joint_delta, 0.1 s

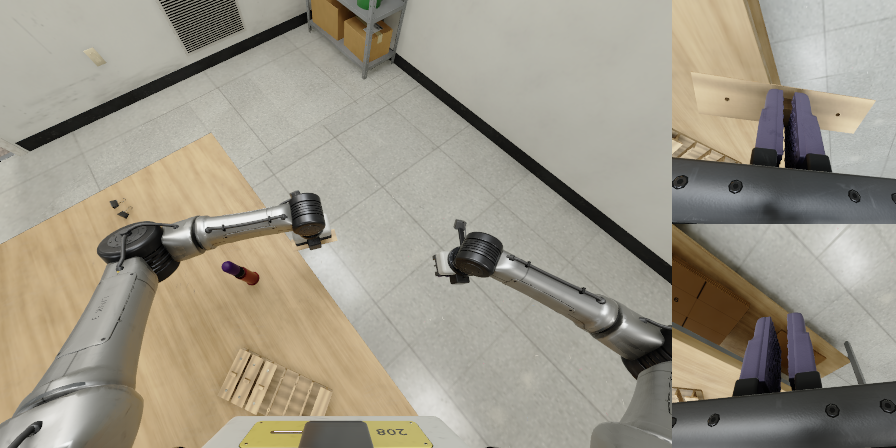R joints 26 62 -57 125 53 -84 56, 342 -299 947, 1 0 -100, 0 -100 0, 10. L joints 57 27 -84 106 59 -89 -87, 426 64 962, 0 0 -100, 26 -97 0, 7. Torso joints 489. Base. Head 0 69. Camera 216 0 1612, 37 0 -93, 0 -100 0

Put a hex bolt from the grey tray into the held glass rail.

R499500499501499500501500 L500501500502500500501493 B500499479
